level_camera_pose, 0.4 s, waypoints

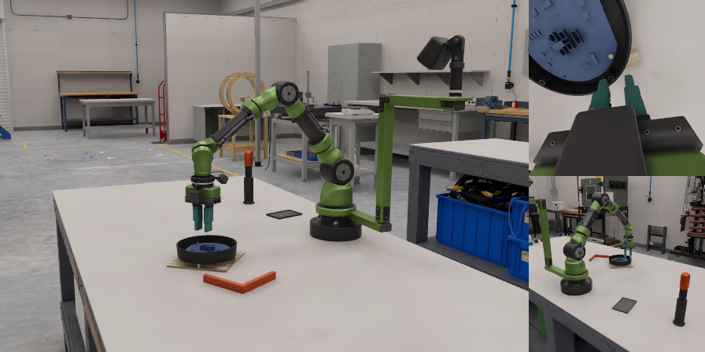R -182 436 1619, -1 100 1, -88 -1 47, 24. Camera 513, 0 17 98, 100 0 0
R455609655499600501412499547024

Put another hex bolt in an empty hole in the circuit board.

R467611694502599510408498539024
